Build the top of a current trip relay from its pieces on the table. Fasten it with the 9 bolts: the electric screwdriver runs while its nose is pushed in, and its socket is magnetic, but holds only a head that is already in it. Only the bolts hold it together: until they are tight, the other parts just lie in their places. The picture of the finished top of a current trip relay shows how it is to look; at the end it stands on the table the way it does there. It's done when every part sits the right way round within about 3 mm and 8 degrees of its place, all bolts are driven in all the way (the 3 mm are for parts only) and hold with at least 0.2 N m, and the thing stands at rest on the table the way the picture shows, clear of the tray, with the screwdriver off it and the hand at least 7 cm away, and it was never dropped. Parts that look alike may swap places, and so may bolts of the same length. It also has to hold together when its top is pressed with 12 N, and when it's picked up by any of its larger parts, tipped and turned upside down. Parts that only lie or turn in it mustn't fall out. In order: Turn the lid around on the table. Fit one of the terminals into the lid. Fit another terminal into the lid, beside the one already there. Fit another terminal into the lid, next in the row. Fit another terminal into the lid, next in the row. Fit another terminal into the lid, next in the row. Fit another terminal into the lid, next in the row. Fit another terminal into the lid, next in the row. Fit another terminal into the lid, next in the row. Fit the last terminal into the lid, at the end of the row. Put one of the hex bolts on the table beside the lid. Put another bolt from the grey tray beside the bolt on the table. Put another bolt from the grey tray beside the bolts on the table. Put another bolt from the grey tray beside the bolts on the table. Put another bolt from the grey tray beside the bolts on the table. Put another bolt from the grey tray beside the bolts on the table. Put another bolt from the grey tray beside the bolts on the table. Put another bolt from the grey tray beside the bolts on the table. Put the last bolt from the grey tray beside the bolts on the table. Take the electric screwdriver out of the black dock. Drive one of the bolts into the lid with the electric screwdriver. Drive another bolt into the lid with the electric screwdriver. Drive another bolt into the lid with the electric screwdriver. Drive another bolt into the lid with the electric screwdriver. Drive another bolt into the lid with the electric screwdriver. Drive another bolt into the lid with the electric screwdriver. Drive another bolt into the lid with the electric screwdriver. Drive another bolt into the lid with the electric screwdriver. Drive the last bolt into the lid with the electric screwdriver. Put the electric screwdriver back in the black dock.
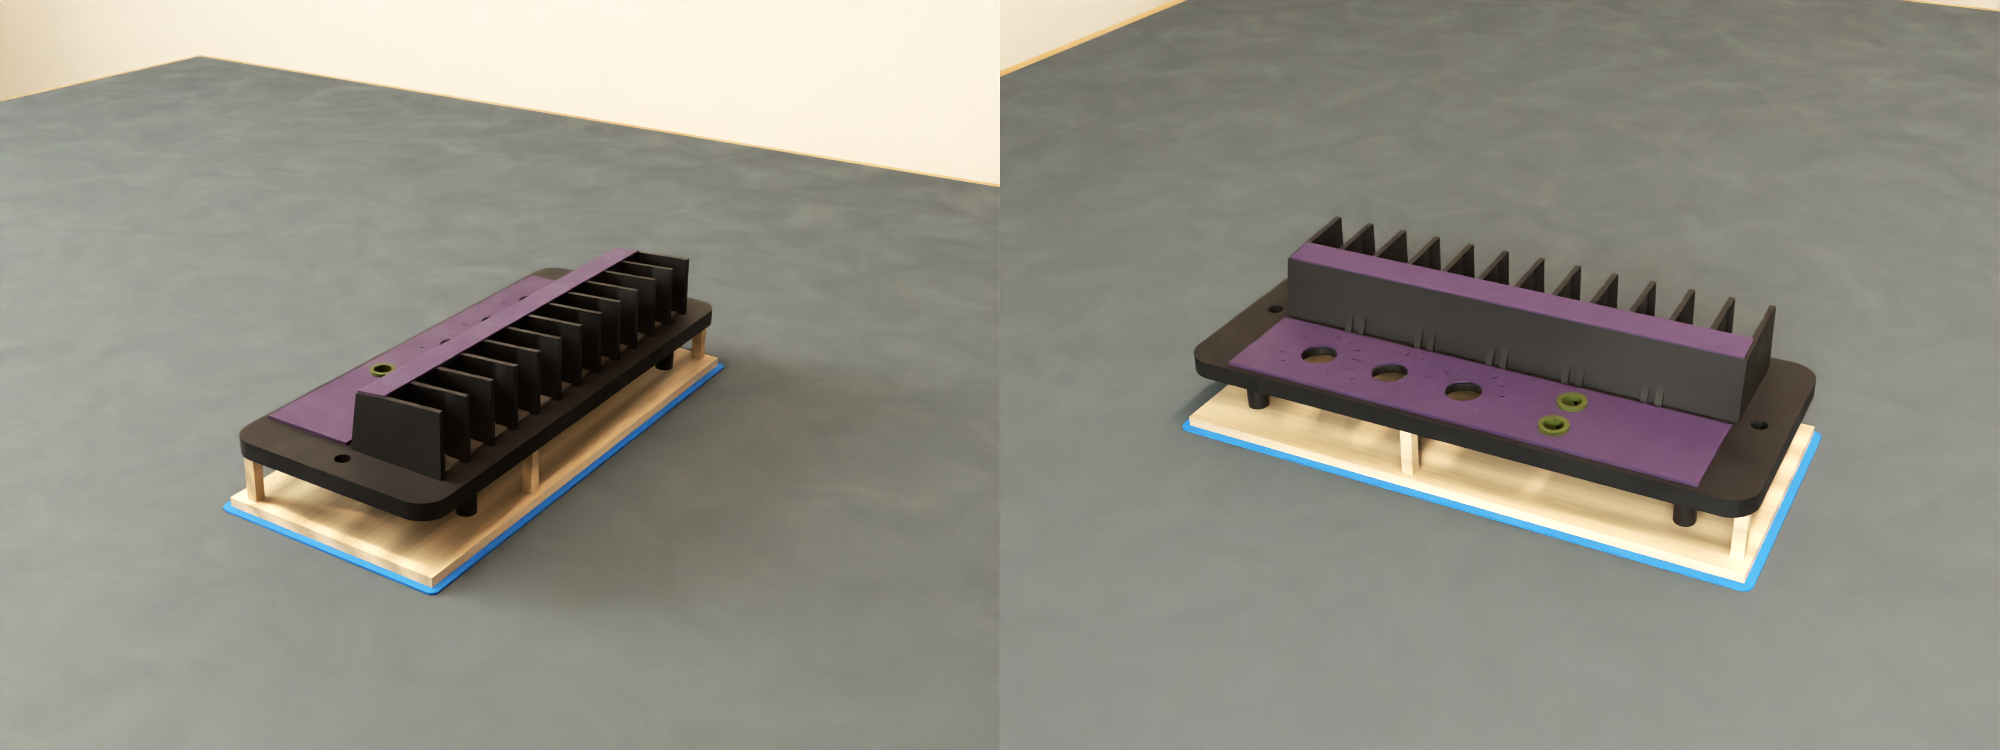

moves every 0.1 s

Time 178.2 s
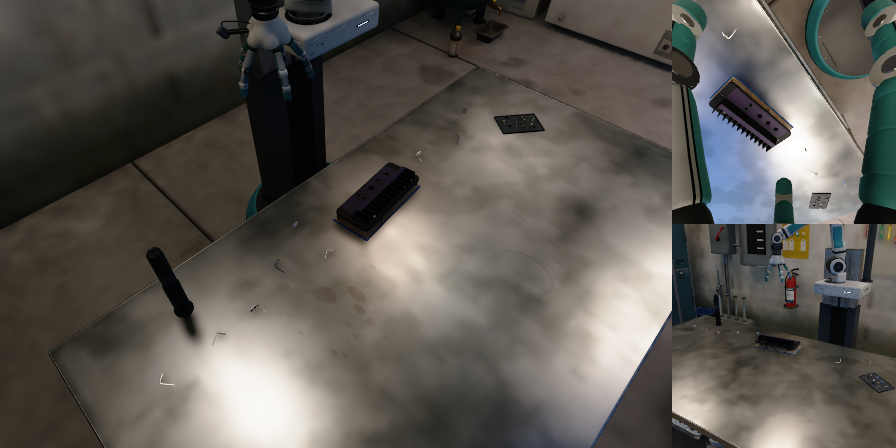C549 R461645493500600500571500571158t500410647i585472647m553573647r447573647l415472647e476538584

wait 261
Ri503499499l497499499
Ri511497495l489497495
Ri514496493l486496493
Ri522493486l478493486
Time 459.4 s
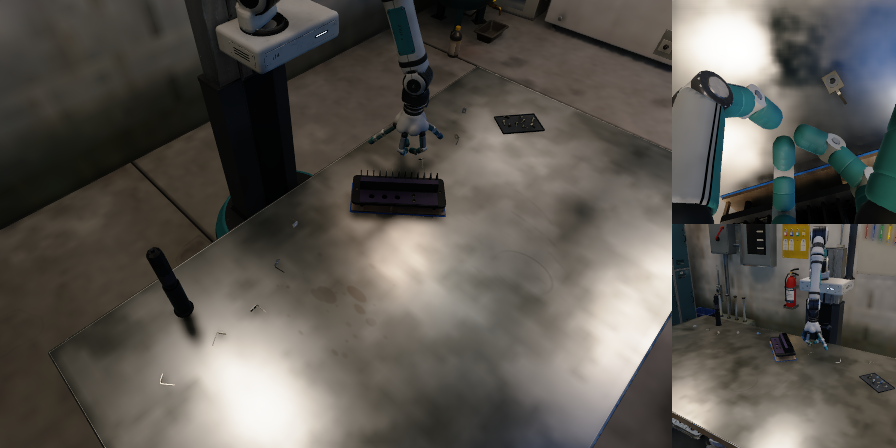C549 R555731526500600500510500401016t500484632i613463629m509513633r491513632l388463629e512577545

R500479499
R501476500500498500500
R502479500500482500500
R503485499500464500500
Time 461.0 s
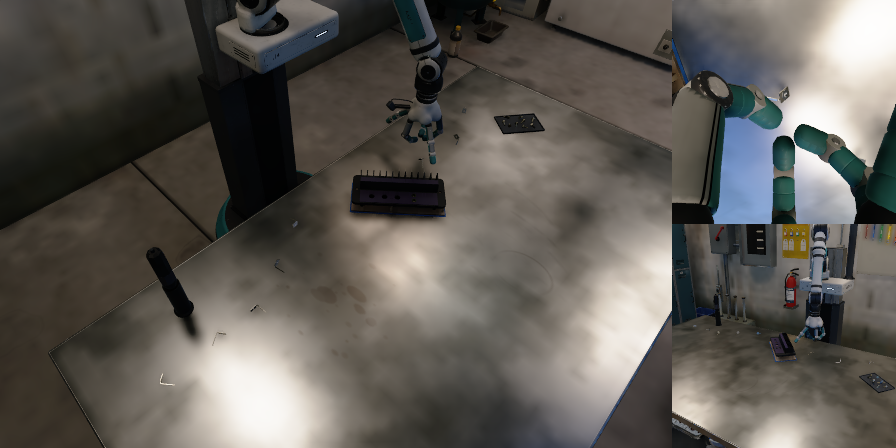C549 R563720525499600500582501557016t500484632i613463629m509513633r491513632l388463629e510573548

R504506499500459500500
R503513499500463499500
R502523499500477499500
R501530499
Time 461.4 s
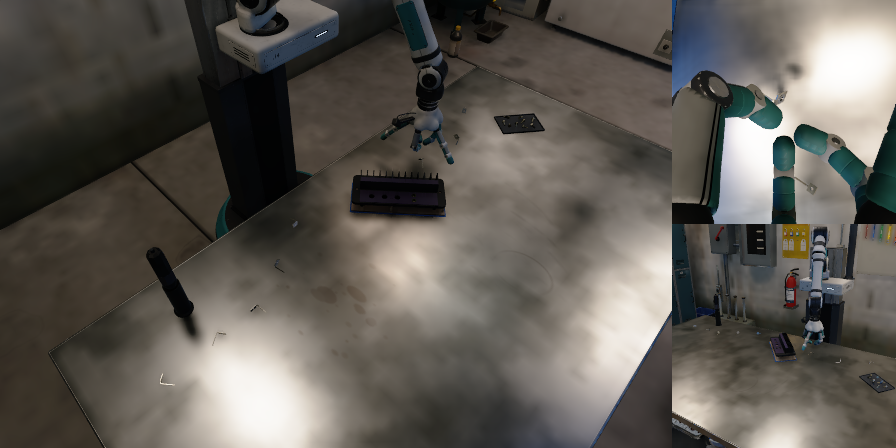C549 R565727525500600500550500586016t500484632i613463629m509513633r491513632l388463629e513578547

R501532500500499500500
R501529501
R503519502
R505509502
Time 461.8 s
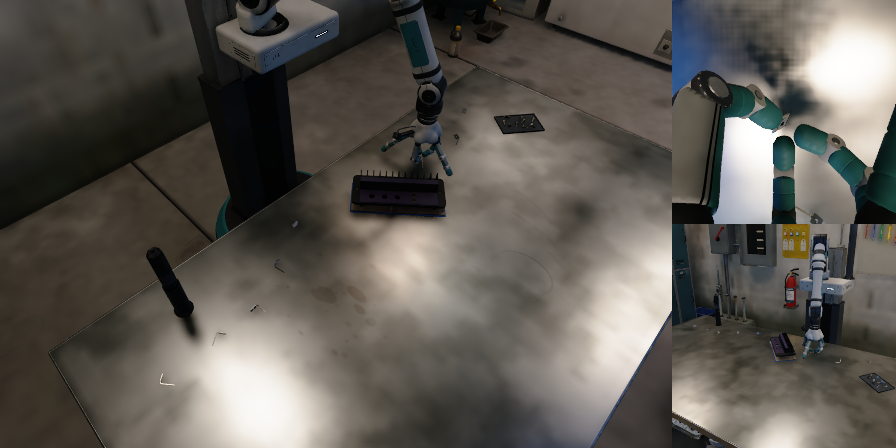C549 R566738525500600500550500586016t500484632i613463629m509513633r491513632l388463629e518587545

R507502502
R509500502
R510497501
R509493498
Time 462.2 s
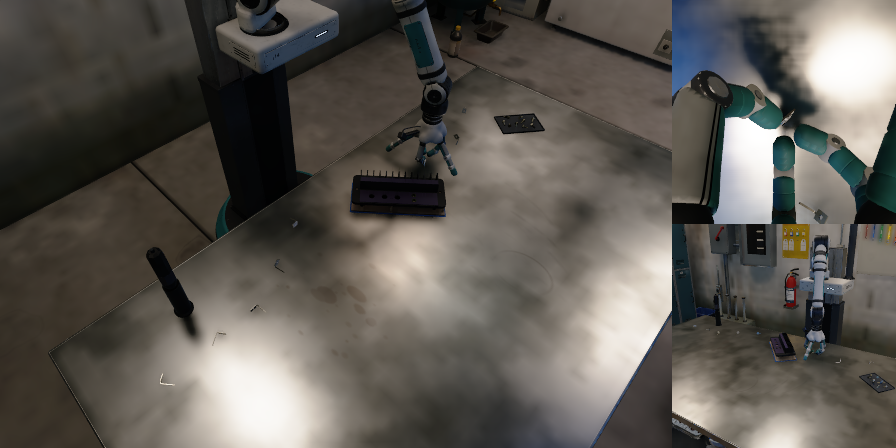C549 R570738526500600500550500586016t500484632i613463629m509513633r491513632l388463629e520589546

R509488493
R508485488
R509485482
R509487480
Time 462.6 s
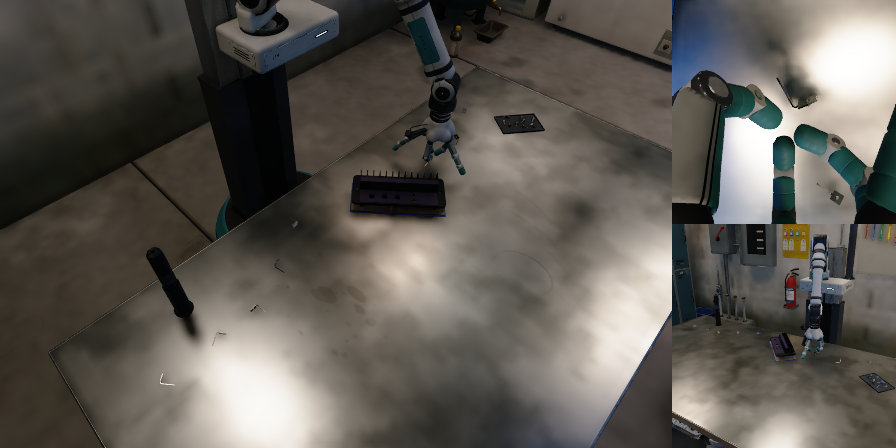C549 R574733521500600500550500586016t500484632i613463629m509513633r491513632l388463629e519588545

R507491483
R504494488
R502497493
hold
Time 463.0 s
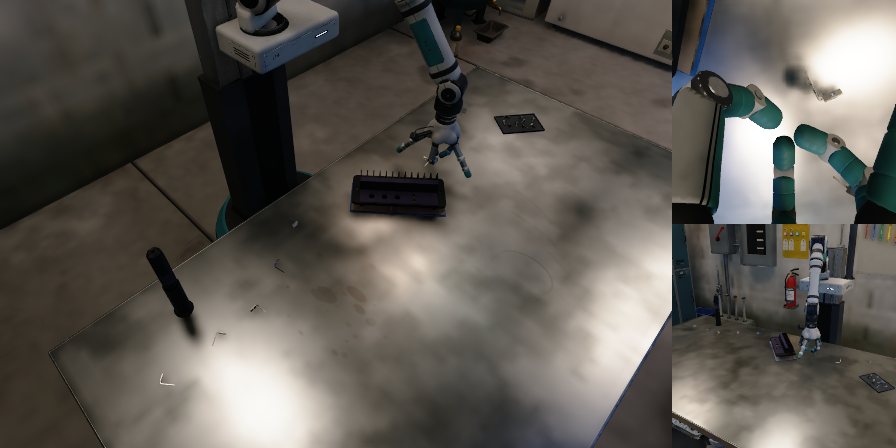C549 R577731515500600500550500586016t500484632i613463629m509513633r491513632l388463629e518589542

hold
hold
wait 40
R496501505500502500500
R493505511500504500500
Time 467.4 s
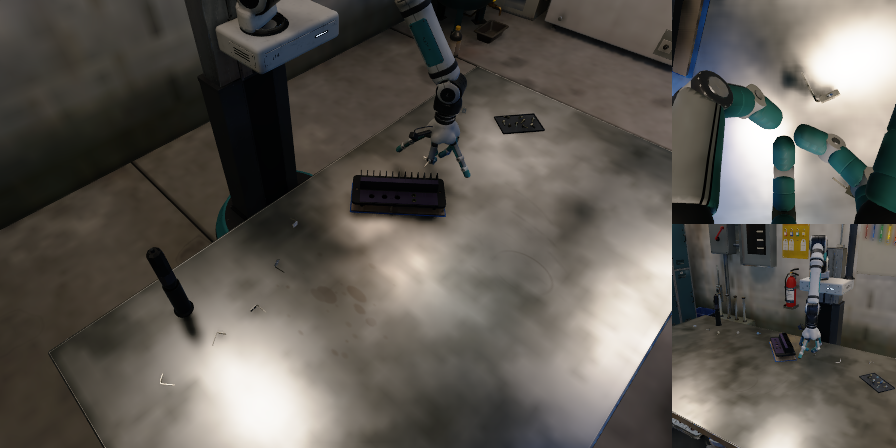C549 R576732517500600500552500585016t500484632i613463629m509513633r491513632l388463629e518589543

R490511517500506500500
R487516521500507500500
R488518519500507500500
R492515514500505499500
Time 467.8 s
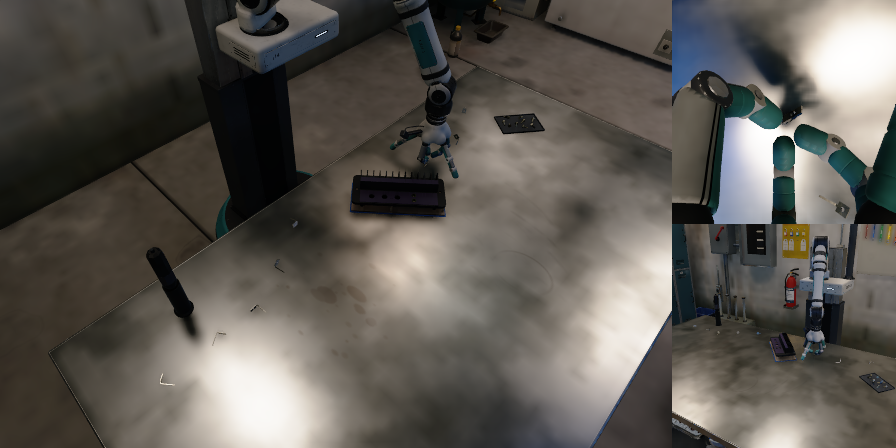C549 R572738525500600500560500580016t500484632i613463629m509513633r491513632l388463629e520590545

R496510507
R498506502500501500500
R499503500
hold
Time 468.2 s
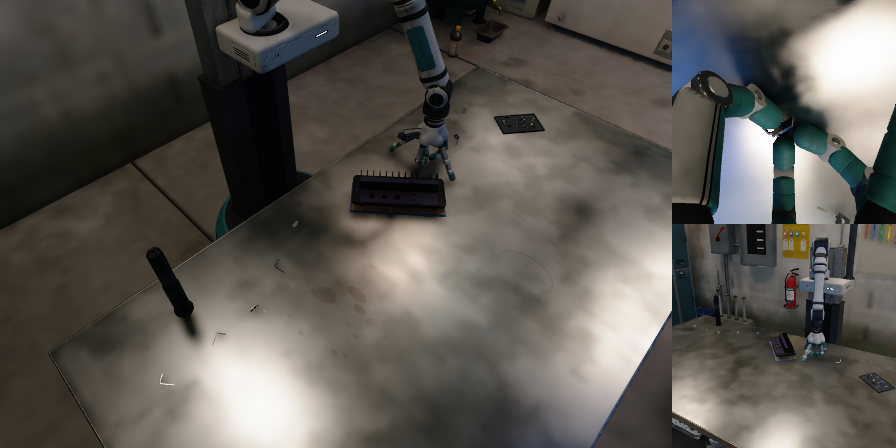C549 R572741526500600500561500579016t500484632i613463629m509513633r491513632l388463629e521592546

hold
Rt500503500m498498500r502498500
Rt500505500m497496500r503496500
hold
Rt500505500m497496500r503496500
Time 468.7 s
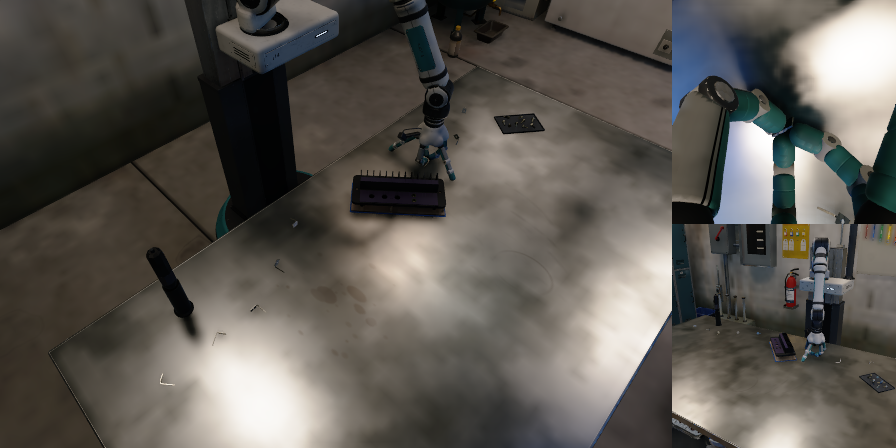C549 R572741526500600500561500579008t500488632i613463629m507510633r493510633l388463629e521592546

Rt500505500m497496500r503496500
Rt500505500m496496500r503496500
Rt500505500m495495501r504495501
Rt500501499m498499498r502499498
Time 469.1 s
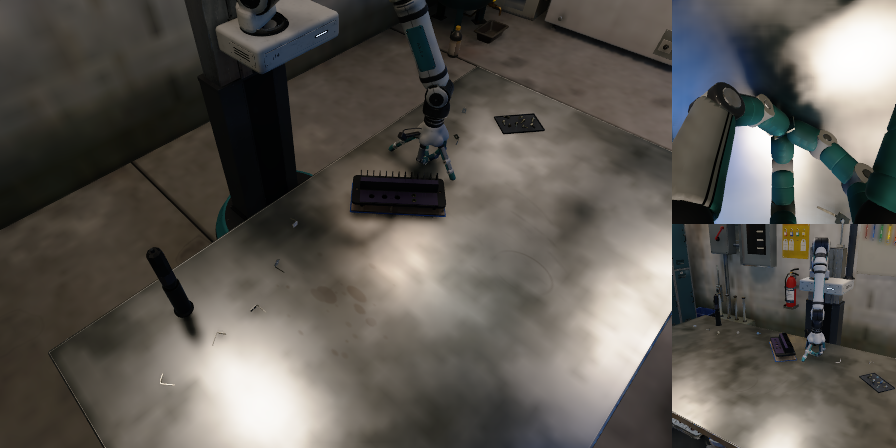C549 R572741526500600500561500579001t500492634i613463629m505507635r494506635l388463629e521592546

Rt500502497i499500502m497497496r503498496l502501502
Rt500504495i496501504m497497494r502497495l506502505
Ri494502505m498497496r502497497
R499498499i494502505m498497497l506502505
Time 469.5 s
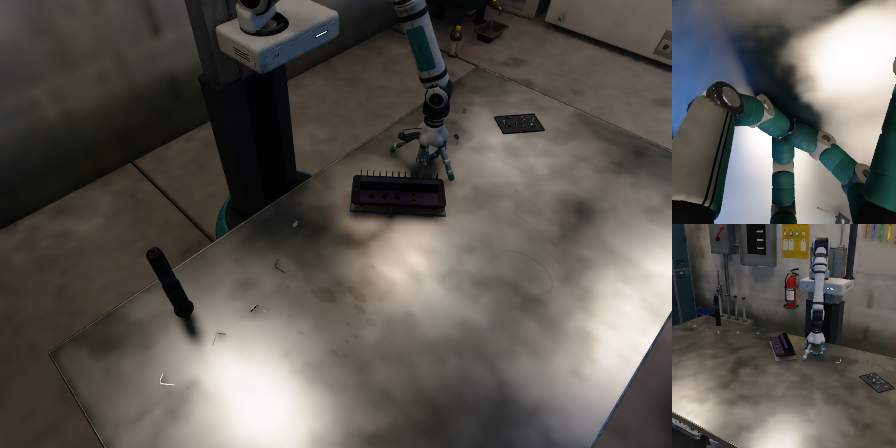C549 R572741526500600500561500579000t500493632i610464632m505507633r495506632l392465633e521592546

R499497499i494502505l506502505
R499496499i494502505l506502505
R499495500t500504497i494502505m498497498l506502504
R498493500i494502504l506502504
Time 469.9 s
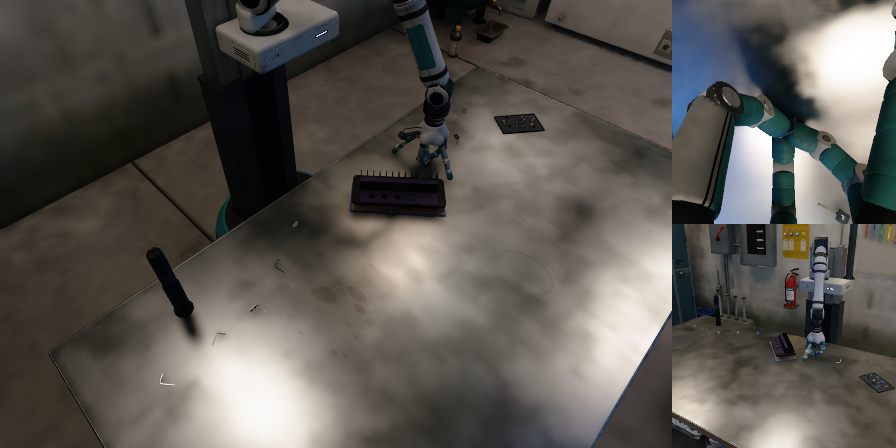C549 R572740525500600500561500579000t500493632i603466637m505507633r495506632l398467638e521591546

R498491500i494502504l506502504
R499489500i494502504l507502504
R500490500i493502504
Ri494502503
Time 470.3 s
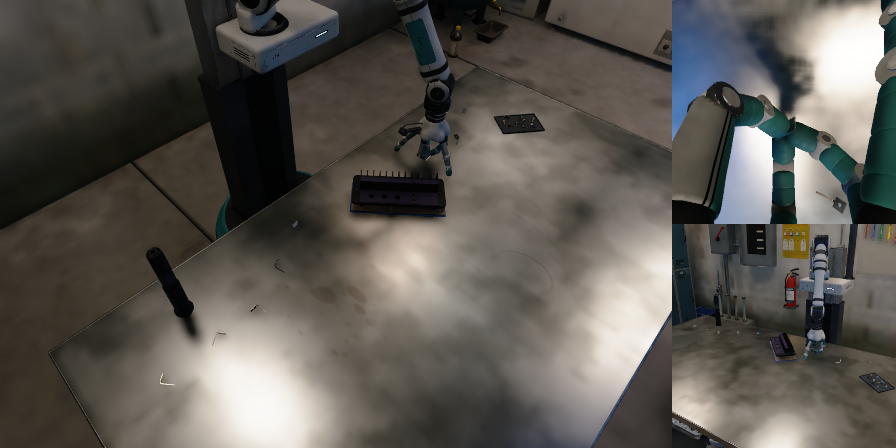C549 R572736525500600500561500579000t500493632i595469643m505507633r495506633l406470643e519588546

R499498500r501496498l503501501
Ri496501502l503501501
Ri497501502l503501501
Rl503501501
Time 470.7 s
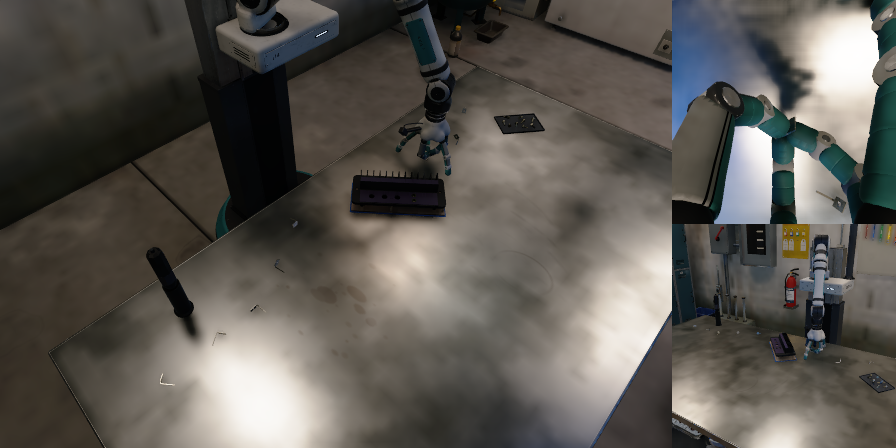C549 R572736525500600500561500579000t500493632i590470645m505507633r495506633l410471644e519588546

R498498500m499497498r501497498l501500501
R496493498500502500500i501500499l499500500
R493486494501504500500t500503498i503499498m500498499l497499499
R489476489501507500500i505499497r500498499l495499498
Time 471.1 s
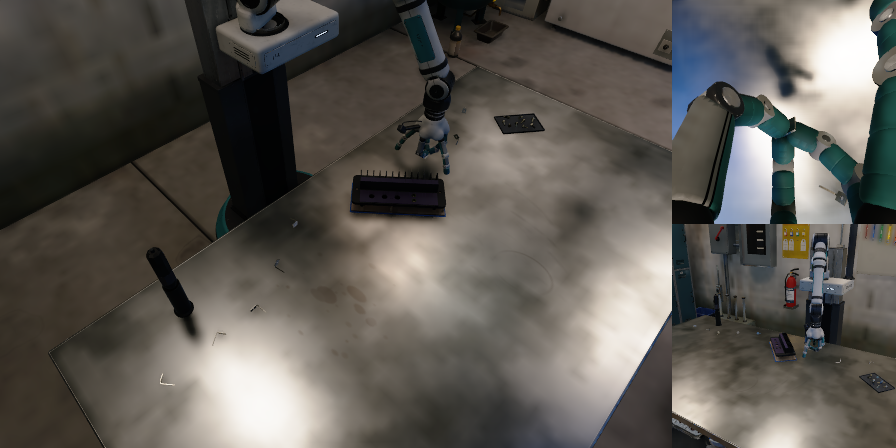C549 R570732524500600501564500577000t500493632i591470644m505507633r495506633l409470644e518586546

R485468484501510500500i506498497l495498497
R480467478502513500500i506498497l495498497
R475471473502514501500i505498497l495498497
R468481468502514501500i504499498
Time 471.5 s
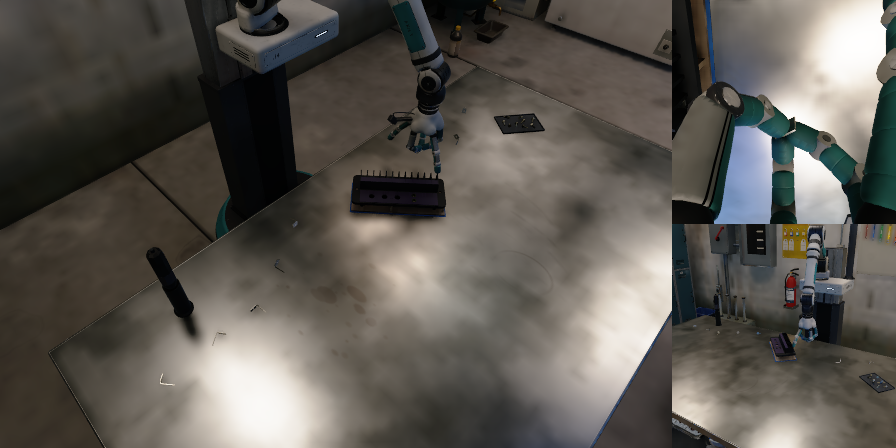C549 R561720514500600503577499563000t500493632i597468641m505507634r494506633l403468641e509576542

R463490464502514501500i503499498l497499498
R460496461502514501500l498499498
R460499461501515501500i501500499
R461499462501515501500l498499499
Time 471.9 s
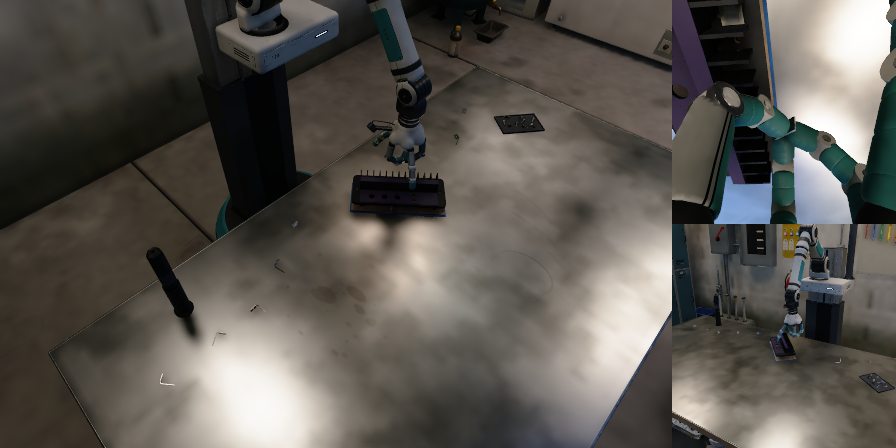C549 R545719497499600506589498545000t500493632i600468639m505507634r494506633l401467639e501573532

R463498463501514500500i501500499
R463499462501514500500
R463502463501514501500
R465506466502513501500i501500499l499500499
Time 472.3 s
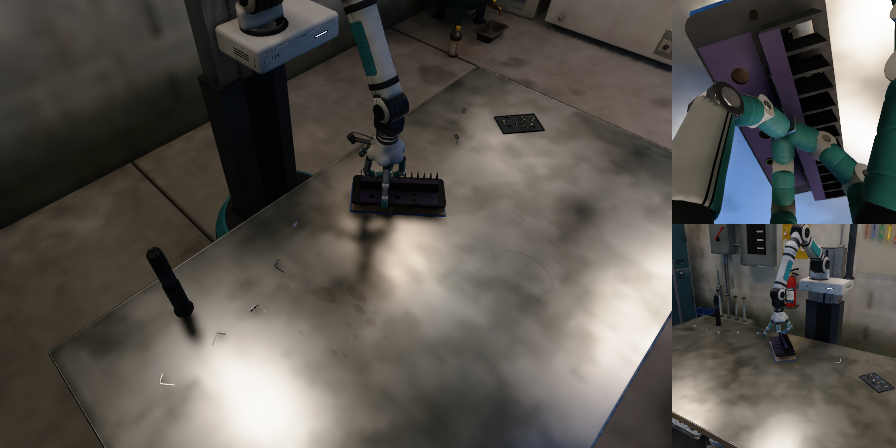C549 R530719481500600508597498526000t500493632i600468639m505507634r494506633l399467639e492573522

R468509471501512501500
R476509479501509501500
R485507486500505500500
R493504493500502500500
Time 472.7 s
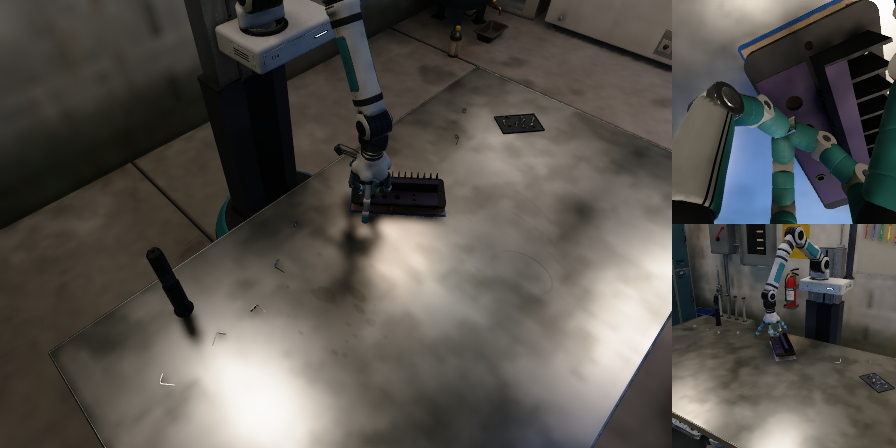C549 R522723472501600510599498515000t500493632i601468638m505507634r494506633l398467638e487577515

R497501498
hold
R499499501499500500500l501500500
hold
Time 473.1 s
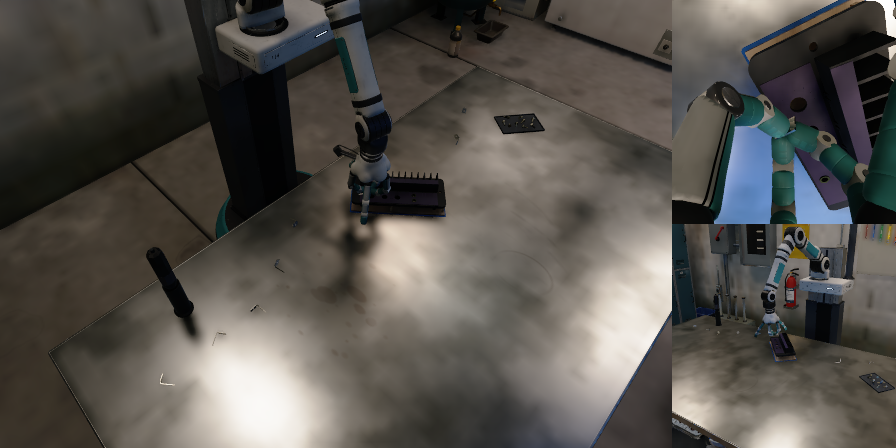C549 R522723472501600509599498514000t500493632i601468638m505507634r494506633l399467638e487578515

hold
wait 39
R499501500
R499506499
R498512497500499500500
